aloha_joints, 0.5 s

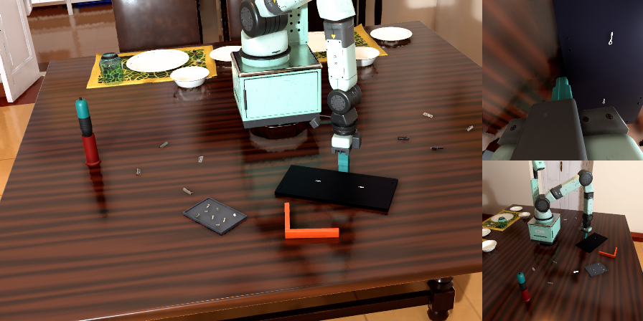R joints -21 55 3 120 -23 6 -15, 350 127 15, -1 1 -100, 87 -49 -1, 0. Camera 1885 -324 947, -87 9 -49, 14 99 -6
[-0.364, 0.965, 0.058, 2.095, -0.404, 0.097, -0.266, 0.00]

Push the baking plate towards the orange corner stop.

[-0.331, 0.974, 0.057, 2.061, -0.418, 0.117, -0.286, 0.00]
